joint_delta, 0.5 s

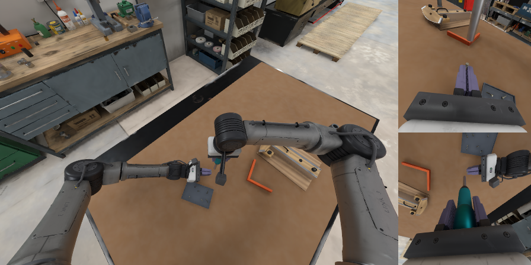R joints 79 30 -80 123 84 -99 92, 396 -74 308, 1 1 -100, -1 100 1, 34. L joints 57 29 -109 95 18 16 -148, 391 -46 76, 0 -96 -27, -100 0 0, 2. Torso joints 394. Base. Head 0 60. Camera 227 0 767, 50 0 -87, 0 -100 0

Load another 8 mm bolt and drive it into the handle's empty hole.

R478480479497466511515466 L500500500500500500500498 B500500500
